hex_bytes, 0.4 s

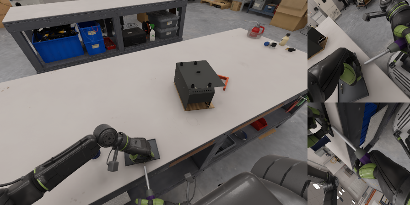R -65 572 75, -92 -38 -10, -40 90 19, 0, tips 35 64 103, 20 39 66, 5 37 67, -9 32 64, -23 35 64. L -42 605 240, 7 99 -11, -97 4 -22, 0, tips 19 -41 106, 19 -54 107, 7 -45 63, -10 -43 56, -22 -42 51. Base. Head -26 46. Camera 606, 0 72 70, 100 0 0

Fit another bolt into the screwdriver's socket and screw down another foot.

870810811800800800FFF8008008008008008008008008008008008007FE8187F4800800800800800800FFF800800800800800800800800800800800800800800800800800800800800
